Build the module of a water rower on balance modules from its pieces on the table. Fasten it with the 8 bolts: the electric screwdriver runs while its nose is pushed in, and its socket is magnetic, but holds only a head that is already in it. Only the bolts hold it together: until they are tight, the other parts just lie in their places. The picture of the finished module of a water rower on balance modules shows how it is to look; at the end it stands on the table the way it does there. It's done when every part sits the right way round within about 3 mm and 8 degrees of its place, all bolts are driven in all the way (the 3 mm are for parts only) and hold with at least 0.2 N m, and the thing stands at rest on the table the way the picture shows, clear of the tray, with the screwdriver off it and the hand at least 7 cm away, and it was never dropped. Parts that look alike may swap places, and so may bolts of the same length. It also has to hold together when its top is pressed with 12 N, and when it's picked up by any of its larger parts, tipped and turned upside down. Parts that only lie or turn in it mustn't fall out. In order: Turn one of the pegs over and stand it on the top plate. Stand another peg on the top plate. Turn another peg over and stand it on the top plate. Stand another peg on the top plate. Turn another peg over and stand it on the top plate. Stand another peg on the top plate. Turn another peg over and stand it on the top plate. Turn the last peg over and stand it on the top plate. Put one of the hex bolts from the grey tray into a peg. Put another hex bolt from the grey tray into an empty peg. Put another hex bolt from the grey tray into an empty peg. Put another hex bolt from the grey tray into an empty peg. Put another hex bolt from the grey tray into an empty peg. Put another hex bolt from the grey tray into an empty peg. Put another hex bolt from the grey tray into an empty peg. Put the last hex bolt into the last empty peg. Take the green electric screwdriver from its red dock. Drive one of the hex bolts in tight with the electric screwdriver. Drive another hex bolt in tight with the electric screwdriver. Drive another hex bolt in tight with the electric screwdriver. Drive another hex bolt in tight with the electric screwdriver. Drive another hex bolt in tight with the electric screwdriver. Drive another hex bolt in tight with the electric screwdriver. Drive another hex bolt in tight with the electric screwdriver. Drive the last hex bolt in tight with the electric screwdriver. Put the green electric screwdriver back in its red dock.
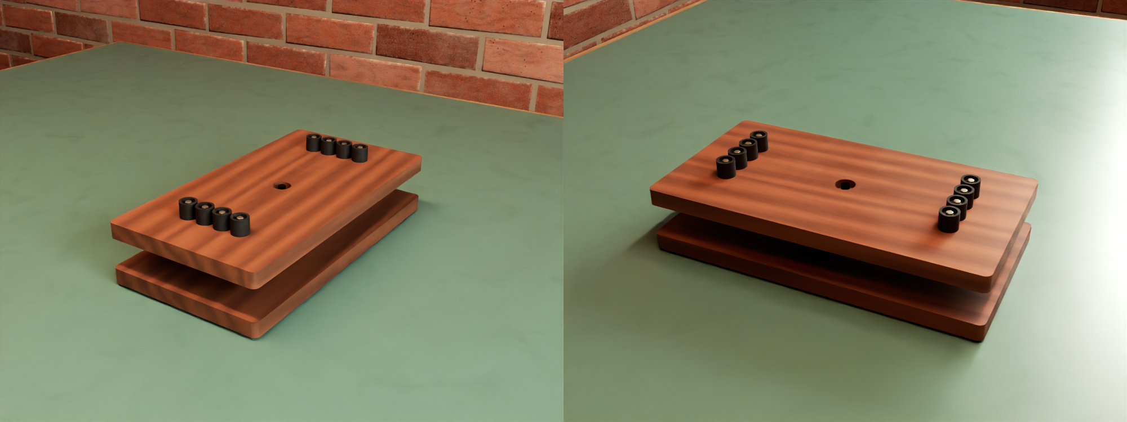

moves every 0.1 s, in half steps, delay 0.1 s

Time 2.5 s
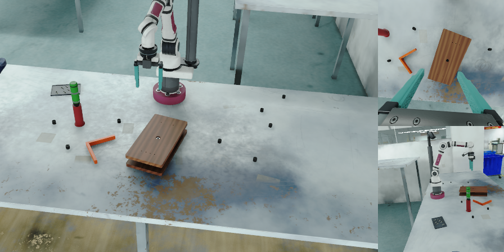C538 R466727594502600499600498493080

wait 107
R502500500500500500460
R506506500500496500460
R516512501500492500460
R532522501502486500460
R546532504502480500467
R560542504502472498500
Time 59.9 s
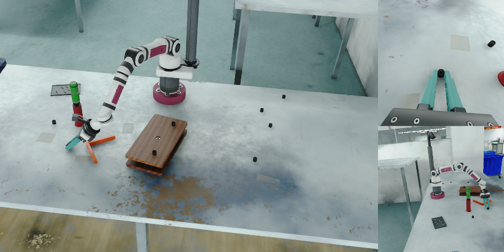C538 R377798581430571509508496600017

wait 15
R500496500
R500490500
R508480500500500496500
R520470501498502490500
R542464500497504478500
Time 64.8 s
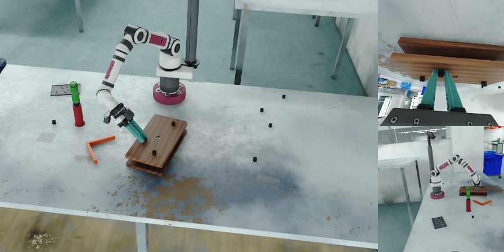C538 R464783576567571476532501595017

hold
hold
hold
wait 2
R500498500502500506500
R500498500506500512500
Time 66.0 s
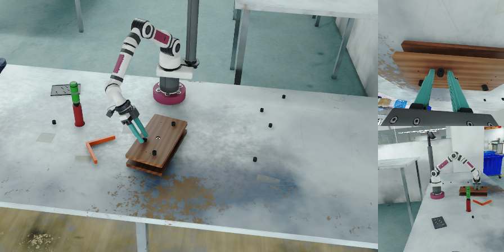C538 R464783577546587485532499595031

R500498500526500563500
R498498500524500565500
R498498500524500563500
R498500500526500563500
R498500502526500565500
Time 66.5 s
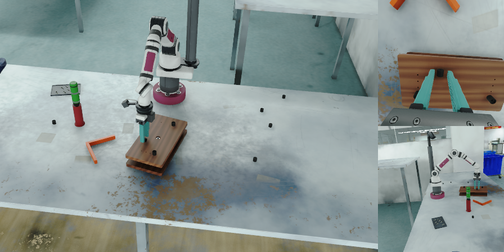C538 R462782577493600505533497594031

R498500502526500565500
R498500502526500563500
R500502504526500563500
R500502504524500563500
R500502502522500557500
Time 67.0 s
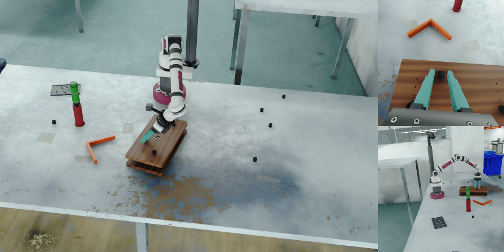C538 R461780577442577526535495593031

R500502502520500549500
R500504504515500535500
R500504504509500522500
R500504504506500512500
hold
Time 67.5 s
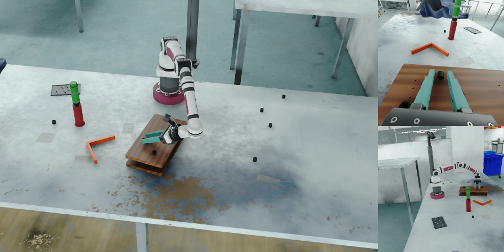C538 R460779577418546534537496593031

hold
hold
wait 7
R500502500
R500504500
R500504498500502500500
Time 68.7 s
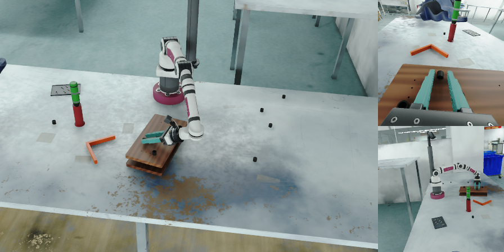C538 R460780578417544535537495593031

R500504498
hold
hold
R500502500500500500482
hold
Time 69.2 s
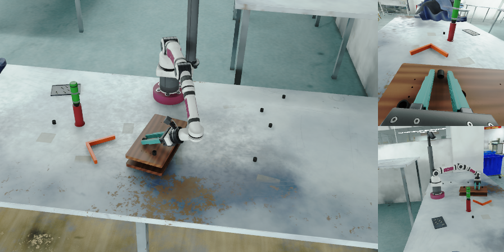C538 R460781578418544536538495593031

hold
hold
R500500500500500500494
R500500500500500500494
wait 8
R498496500
R498492500
R498488500498500498500
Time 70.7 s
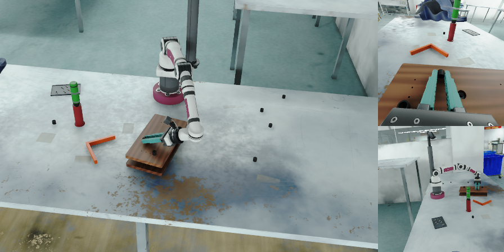C538 R460781578418544536538495593017

R500484498496500492500
R502480492495500480500
R505480486493502468500
R507482478490502458500
R509486474484502447500
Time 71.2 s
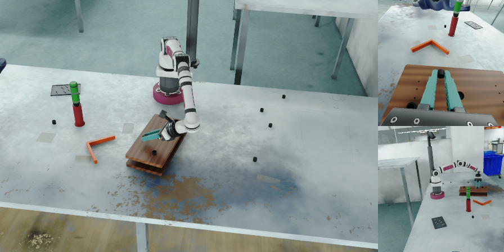C538 R461776576427559534537493593017

R509490472482502439500
R509492472480502437500
R511496472478500439500
R511498472476500439500
R511500472476500439500
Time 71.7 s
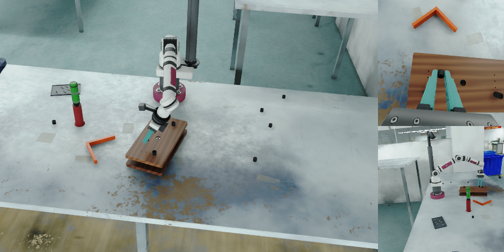C538 R464776569468592521534490594017

R511500472476500439500
R513500472476500441500
R513500474474502443500
R513498476474502447500
R511498478476502453500
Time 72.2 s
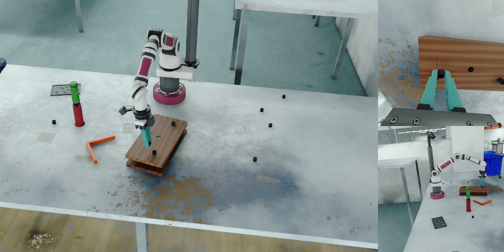C538 R468776562514599503530493595017

R507498484481502463500
R504500490487500474500
R504502494493500484500
R502502498496500494500
hold
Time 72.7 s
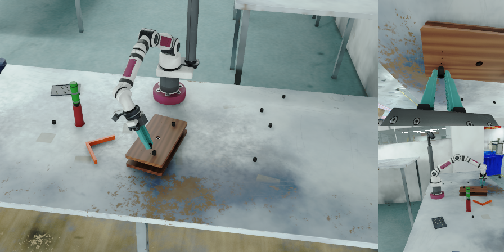C538 R470776558542590488530499595017

hold
hold
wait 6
R500504500
R500510500
R500516500
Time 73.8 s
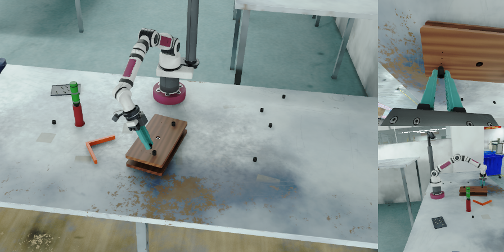C538 R471777558542590487530499595017

R500522500
R500524500
R500524500
R500518500
R500512500
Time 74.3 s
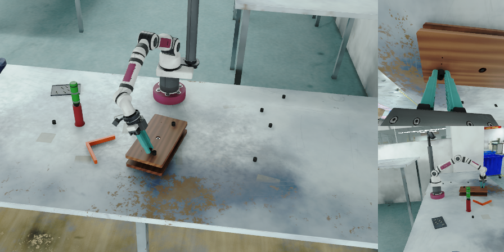C538 R471782558542590488530499595017

R500506500
R500504500
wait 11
R500502500500500500514
R500502500500500500510
hold
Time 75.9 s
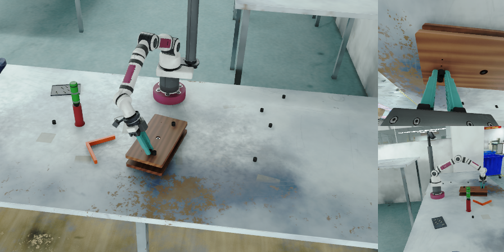C538 R471784558542590487530499595017

hold
hold
hold
R500496500
R500492500
R498484500
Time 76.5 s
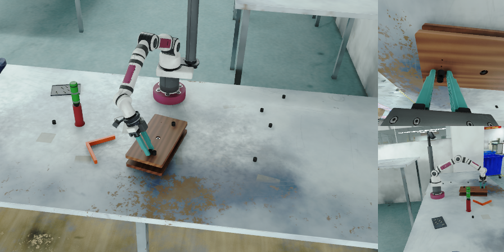C538 R471784558542590487530499595027

R496474502
R488470506
R474474511502500502500
R451484518504498506504
R425496525506498510500
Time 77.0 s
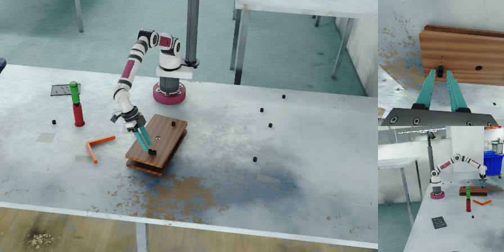C538 R468778559541590488530499595027

R409508533506498512500
R401514538508498512500
R402514543508498512500
R404514543507500514500
R402514545507500516500
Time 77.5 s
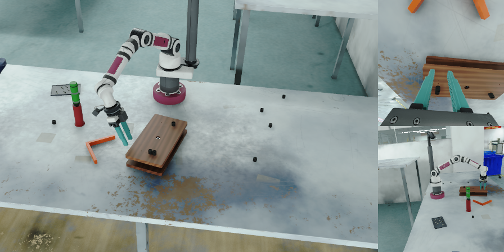C538 R445779568533594493529497596031

R398516546507498516500
R396516546505498514500
R396516544505498514500
R398516542505498516500
R398516540505500516500
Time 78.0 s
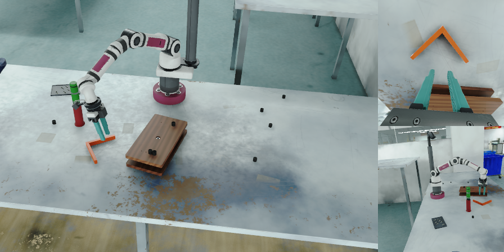C538 R421782579523597498528496596031

R399516538505500516500
R399514538505498516500
R401512538505498518500
R403514539505500518500
R402514541503500518500
